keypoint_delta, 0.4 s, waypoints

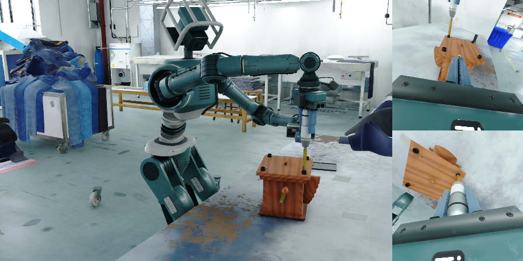R 345 308 1260, 1 100 0, 43 0 -90, 31. L 389 418 1534, -32 10 -94, -95 -1 33, 2. Base. Camera 623, 0 24 97, 100 2 0

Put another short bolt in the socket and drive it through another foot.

R501511498512500472485500528 L501501498494497501503497498 B500500500
